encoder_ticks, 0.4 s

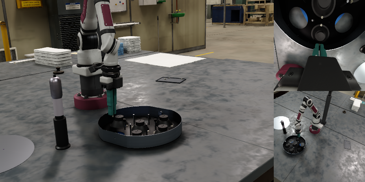R joints 18 27 129 -11 30 -35, 275 -96 55, -5 -1 -100, 21 -98 0, 5. Camera 1169 -741 435, -73 63 -27, 66 75 -5
2255,2360,3520,1923,2391,1652,5

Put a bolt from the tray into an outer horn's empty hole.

2255,2365,3521,1924,2384,1657,4
